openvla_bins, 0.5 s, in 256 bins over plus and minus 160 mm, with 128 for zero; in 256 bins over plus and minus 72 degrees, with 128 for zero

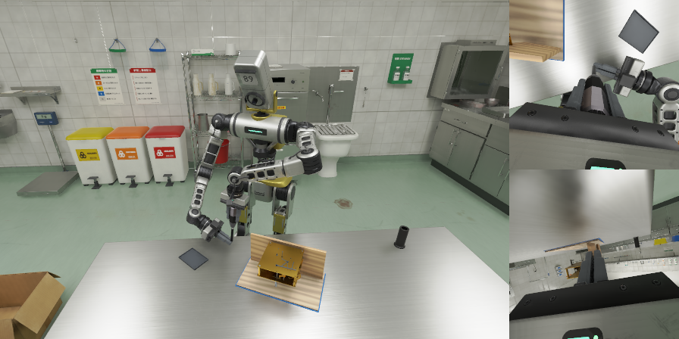R -115 331 1239, 83 53 -16, 42 -40 81, 3. L -93 207 1163, -10 88 47, -91 -28 32, 32. Base. Camera 1650, 0 -90 -44

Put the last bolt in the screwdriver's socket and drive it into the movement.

128 128 128 128 128 128 13 138 132 125 133 124 136 53 128 128 128
